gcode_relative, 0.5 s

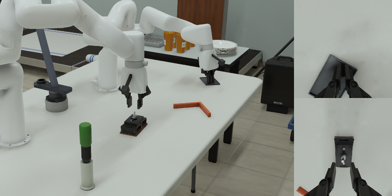R 406 -10 121, 1 1 -100, -99 -13 -1, 34. L 482 660 31, 26 -11 -96, -37 -93 0, 9. Camera 1199 -1410 786, -43 82 -37, 88 47 2

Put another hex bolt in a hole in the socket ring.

T2 G91 G1 X0.2 Y0.3 Z-1.4 A0.0 B0.0 C0.0 S0.4
